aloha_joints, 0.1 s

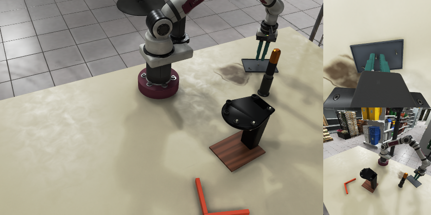R joints -85 54 78 -15 56 -74, 44 485 37, 0 0 -100, 60 80 0, 12. Camera 937 -445 871, -65 32 -69, 42 91 2
[-1.477, 0.934, 1.368, -0.261, 0.985, -1.288, 0.15]

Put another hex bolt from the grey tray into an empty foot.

[-1.468, 0.932, 1.388, -0.254, 0.963, -1.291, 0.15]
